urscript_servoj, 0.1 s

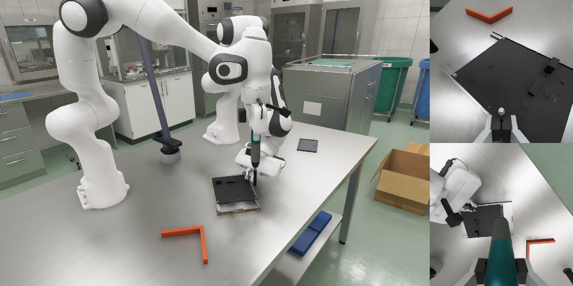R joints 18 8 18 118 -3 55 -7, 524 -27 274, -1 0 -100, 70 -71 -1, 31. L joints 27 28 0 136 106 49 18, 446 52 39, -1 -82 -57, -100 1 0, 2. Camera 964 -655 585, -64 65 -41, 73 69 -5
servoj([0.3202, 0.1384, 0.3103, 2.0578, -0.0521, 0.9561, -0.1286]) # right
rq_move(156) # right
servoj([0.4737, 0.4914, 0.0003, 2.3823, 1.8474, 0.8639, 0.3154]) # left
rq_move(249) # left

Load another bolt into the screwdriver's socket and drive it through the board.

servoj([0.3203, 0.1372, 0.3103, 2.0567, -0.0525, 0.9581, -0.1274]) # right
rq_move(254) # right
servoj([0.4744, 0.4965, 0.0008, 2.3800, 1.8492, 0.8625, 0.3139]) # left
rq_move(255) # left
